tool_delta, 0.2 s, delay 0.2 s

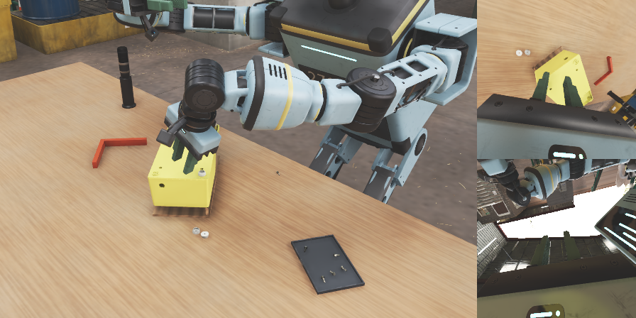R -135 220 1023, 70 -8 -71, 72 1 70, 28. L -113 489 822, -26 91 31, -63 -40 66, 29. Base. Camera 656, 0 51 86, 100 0 0

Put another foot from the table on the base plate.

R500500500500500500500 L505467529501496436500 B500500500
